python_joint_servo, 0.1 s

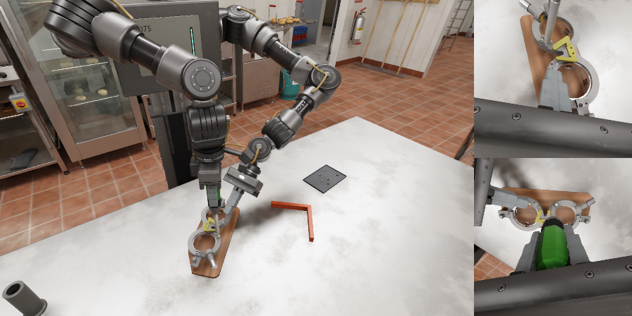R joints 106 -8 -129 73 -55 26 -77, 576 -11 195, 0 0 -100, 94 -34 1, 33. L joints 64 34 -104 102 -11 -20 -109, 526 42 68, 38 -67 -64, -87 -49 0, 0. Torso joints 770. Base. Camera 1018 -119 642, -75 29 -59, 38 93 -2
right.servo_j([1.853, -0.137, -2.244, 1.274, -0.955, 0.459, -1.337])
right.gripper.move(0.033)
left.servo_j([1.115, 0.587, -1.820, 1.777, -0.186, -0.353, -1.895])
left.gripper.move(0.000)
torso.move(0.770)
base.move(0.000, 0.000, 0.000)

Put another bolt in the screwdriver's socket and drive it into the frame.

right.servo_j([1.853, -0.136, -2.244, 1.274, -0.954, 0.458, -1.337])
right.gripper.move(0.001)
left.servo_j([1.114, 0.588, -1.820, 1.778, -0.186, -0.354, -1.896])
